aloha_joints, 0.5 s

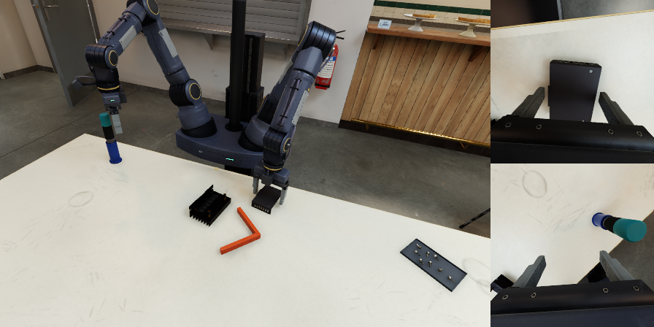R joints 10 8 11 102 -23 71 55, 403 -278 971, 0 -1 -100, -71 -70 0, 92. L joints 7 21 -5 126 -34 33 6, 350 276 788, 1 0 -100, 19 98 0, 92. Torso joints 431. Base. Camera 1065 396 1420, -78 -24 -57, -33 94 6
[0.125, 0.373, -0.094, 2.194, -0.593, 0.570, 0.103, 0.84, 0.171, 0.144, 0.198, 1.787, -0.407, 1.245, 0.958, 0.84, 0.431, 0.000, 0.000, 0.000]

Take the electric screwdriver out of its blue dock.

[0.114, 0.272, -0.056, 2.174, -0.530, 0.694, 0.053, 0.84, 0.171, 0.143, 0.198, 1.788, -0.407, 1.245, 0.958, 0.84, 0.431, 0.000, 0.000, 0.000]
